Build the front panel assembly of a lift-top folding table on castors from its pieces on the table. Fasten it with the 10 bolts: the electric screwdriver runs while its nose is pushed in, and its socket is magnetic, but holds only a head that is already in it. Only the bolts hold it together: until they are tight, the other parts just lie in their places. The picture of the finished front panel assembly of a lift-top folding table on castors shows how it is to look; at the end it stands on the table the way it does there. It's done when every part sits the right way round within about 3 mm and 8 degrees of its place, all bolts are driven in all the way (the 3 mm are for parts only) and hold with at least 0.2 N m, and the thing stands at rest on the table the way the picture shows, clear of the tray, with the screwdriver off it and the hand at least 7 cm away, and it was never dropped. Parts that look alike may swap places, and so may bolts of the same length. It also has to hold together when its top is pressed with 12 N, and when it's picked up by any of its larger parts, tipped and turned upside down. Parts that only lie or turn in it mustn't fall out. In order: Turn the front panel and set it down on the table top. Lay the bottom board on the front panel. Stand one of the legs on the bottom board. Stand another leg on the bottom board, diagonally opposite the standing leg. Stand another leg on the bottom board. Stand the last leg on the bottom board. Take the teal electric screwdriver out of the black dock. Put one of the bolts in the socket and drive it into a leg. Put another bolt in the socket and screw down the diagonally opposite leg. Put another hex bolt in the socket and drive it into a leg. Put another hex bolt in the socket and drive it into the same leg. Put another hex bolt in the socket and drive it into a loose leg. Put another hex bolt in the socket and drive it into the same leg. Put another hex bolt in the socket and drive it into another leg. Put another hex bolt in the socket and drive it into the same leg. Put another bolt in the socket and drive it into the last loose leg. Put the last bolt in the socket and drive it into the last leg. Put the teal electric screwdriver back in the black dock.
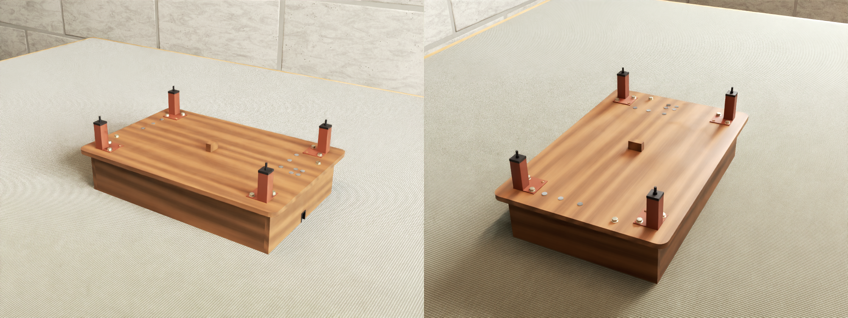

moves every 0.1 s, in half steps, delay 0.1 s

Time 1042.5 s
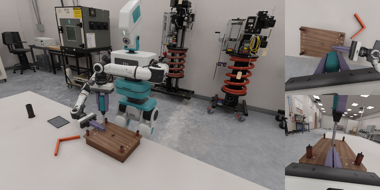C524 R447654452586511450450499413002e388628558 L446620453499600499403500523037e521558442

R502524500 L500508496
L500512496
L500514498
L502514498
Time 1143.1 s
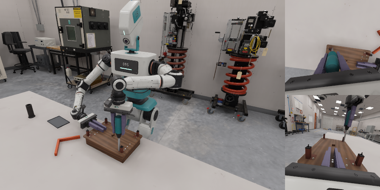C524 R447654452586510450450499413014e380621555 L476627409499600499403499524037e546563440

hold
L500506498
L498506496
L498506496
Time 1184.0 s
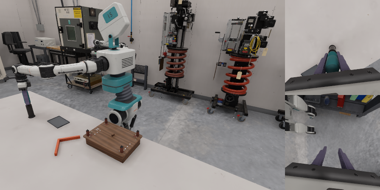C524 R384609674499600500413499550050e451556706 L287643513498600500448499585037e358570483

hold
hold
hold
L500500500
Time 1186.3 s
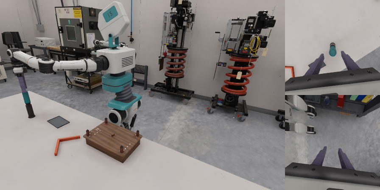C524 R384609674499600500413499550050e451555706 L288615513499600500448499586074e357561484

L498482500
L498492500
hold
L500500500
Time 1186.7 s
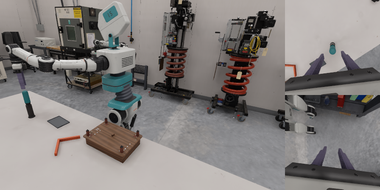C524 R384609674499600500413499550050e451555706 L288610513499600500448500586074e356560485

hold
hold
hold
hold
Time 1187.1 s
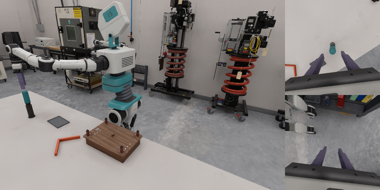C524 R384609674499600500413499550050e451555706 L288610513499600500448500586074e356560485

hold
hold
hold
hold
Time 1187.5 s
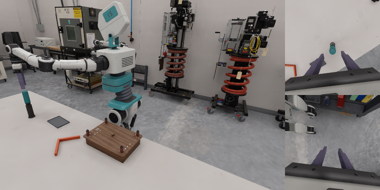C524 R384609674499600500413499550050e451555706 L288610513499600500448500586074e356560485

done
